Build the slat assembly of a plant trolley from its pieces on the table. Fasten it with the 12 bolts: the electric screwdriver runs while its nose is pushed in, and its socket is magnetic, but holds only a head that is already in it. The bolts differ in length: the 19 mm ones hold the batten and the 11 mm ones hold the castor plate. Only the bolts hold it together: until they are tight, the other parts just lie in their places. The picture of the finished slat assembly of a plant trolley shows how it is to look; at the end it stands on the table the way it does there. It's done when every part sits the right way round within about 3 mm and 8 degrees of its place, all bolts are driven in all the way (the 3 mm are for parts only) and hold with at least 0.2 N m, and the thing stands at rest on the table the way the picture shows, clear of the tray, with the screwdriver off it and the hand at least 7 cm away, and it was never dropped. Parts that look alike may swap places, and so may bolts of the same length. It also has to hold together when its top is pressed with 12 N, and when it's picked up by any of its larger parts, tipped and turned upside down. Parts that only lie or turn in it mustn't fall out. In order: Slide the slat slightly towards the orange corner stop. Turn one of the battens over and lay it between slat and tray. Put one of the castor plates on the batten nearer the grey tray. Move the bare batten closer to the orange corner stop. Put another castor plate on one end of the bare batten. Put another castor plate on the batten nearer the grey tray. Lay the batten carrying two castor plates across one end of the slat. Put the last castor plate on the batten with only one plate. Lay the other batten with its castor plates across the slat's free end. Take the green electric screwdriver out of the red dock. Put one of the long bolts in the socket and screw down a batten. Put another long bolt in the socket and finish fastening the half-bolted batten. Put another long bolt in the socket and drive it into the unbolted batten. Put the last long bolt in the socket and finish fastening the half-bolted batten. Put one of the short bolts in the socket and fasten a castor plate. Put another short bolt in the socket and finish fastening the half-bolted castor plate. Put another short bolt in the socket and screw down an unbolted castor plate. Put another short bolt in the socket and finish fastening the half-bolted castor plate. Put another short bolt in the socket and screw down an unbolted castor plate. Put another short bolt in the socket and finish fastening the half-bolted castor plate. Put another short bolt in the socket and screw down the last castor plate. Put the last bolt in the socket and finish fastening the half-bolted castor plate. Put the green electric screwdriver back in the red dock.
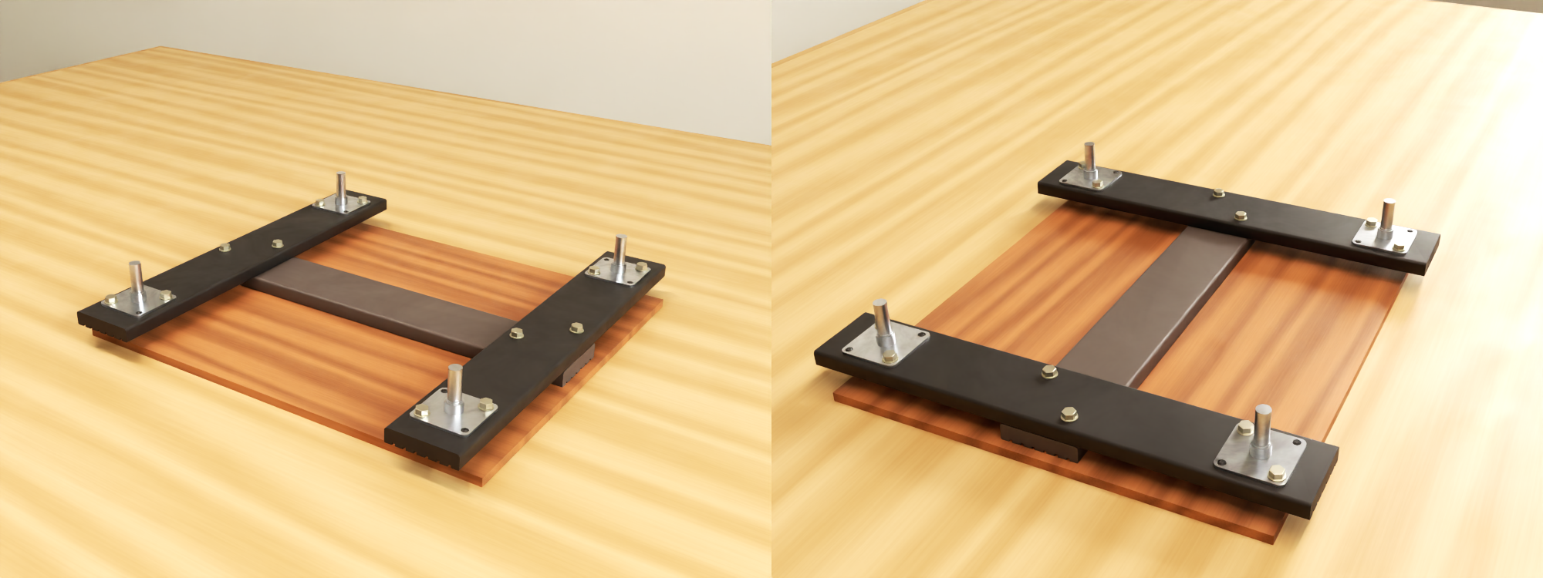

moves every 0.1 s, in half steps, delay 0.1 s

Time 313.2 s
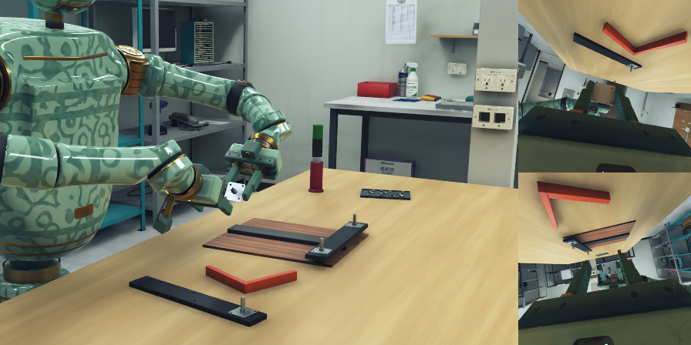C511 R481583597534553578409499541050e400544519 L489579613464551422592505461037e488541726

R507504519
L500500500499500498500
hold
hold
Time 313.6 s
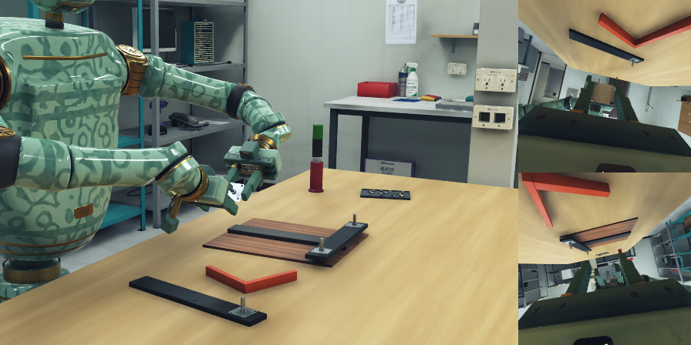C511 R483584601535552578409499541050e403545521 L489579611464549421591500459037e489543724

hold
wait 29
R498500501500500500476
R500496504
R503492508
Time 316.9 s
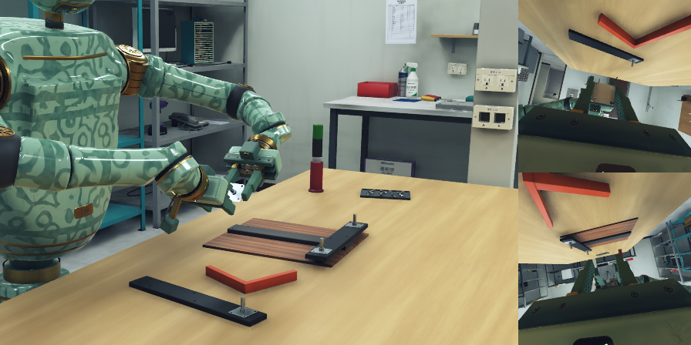C511 R483584601535552578409499541027e403545521 L489579611464549421591500459037e489543724

R506484510
R509478514
R512472519
R513470525
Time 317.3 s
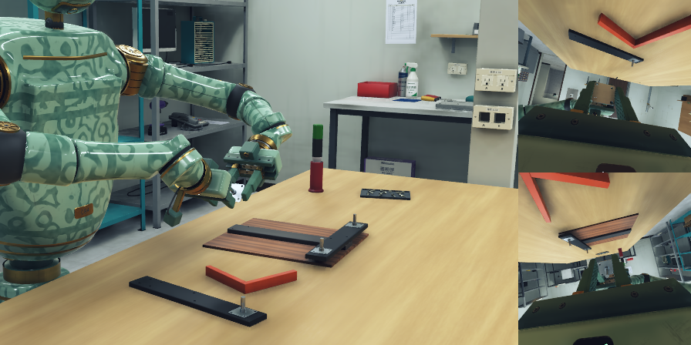C511 R485580603535552578409499541026e405543522 L489579611464549421591500459037e489543724

R513476525
R511486521
R508494516
R505496511
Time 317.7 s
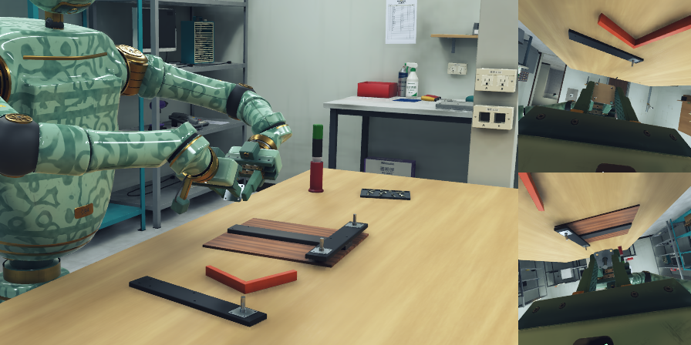C511 R488576608535553578409499541026e409540524 L489579611464549421591500459037e489543724

hold
R499498503
R498500501498502501474
hold
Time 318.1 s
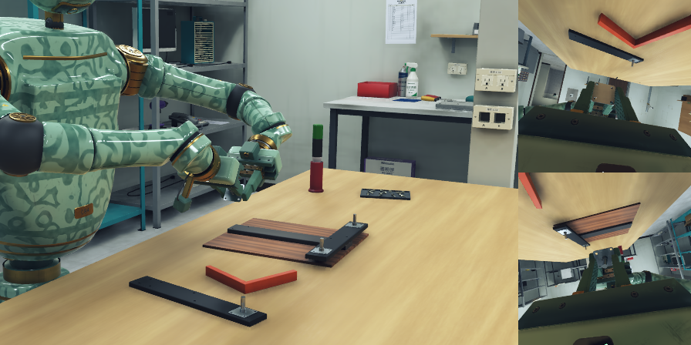C511 R488576609535553578409499541026e411540524 L489579611464549421591500459037e489543724

hold
hold
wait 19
L498498501500500500525
hold
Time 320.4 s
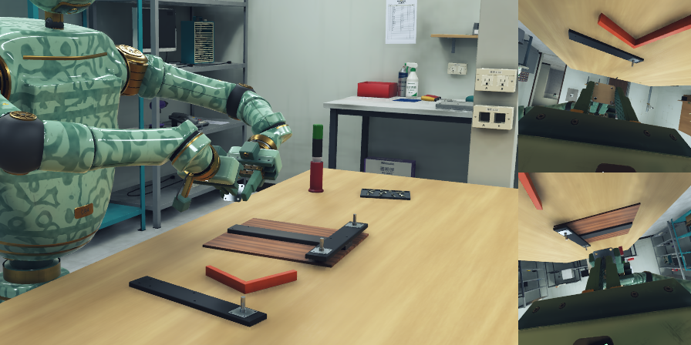C511 R488576609535553577409499542007e411539524 L489579611464549421591500459037e489543724

hold
hold
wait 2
R499496498 L502496506
R497494495 L505490516
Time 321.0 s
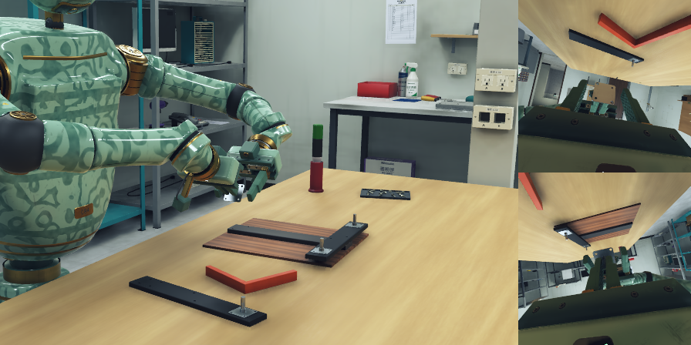C511 R488576609535553577409499542007e411539524 L489579611464549421591500459062e489543724

R493492488498498497500 L510482527
R487490482496494493500 L515474538502500499500
R482492478487488487500 L518470550508500497500
R476502480473476477500 L521470563517500494500
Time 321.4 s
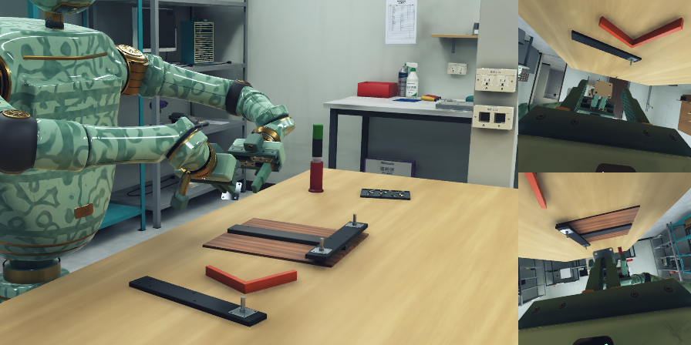C511 R487575606535554577408503540007e409539523 L491575617465550421591500459062e487541728

R472512485462464465500 L522472576528500487500
R469522489453452459500 L524472587542500481500
R469528491447442453500 L526470594553500476500e493430523
R467530492445438454500 L528470598560500474500
